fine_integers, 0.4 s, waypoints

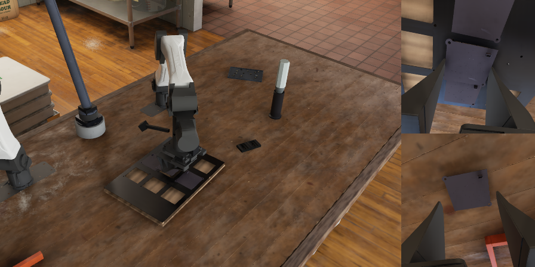R 204 -529 39, 0 0 -100, 16 99 0, 75. L 361 28 43, 1 -2 -100, -10 99 -2, 60. Camera 1034 -653 883, -51 62 -60, 75 66 4
20356,-52902,3850,-2474,-31294,-60,7488,36056,2765,4295,-1582,31283,-305,5987

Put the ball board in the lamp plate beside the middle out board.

20384,-52922,2895,-2392,-31342,21,7460,36149,2777,3648,-1556,31316,-261,5740
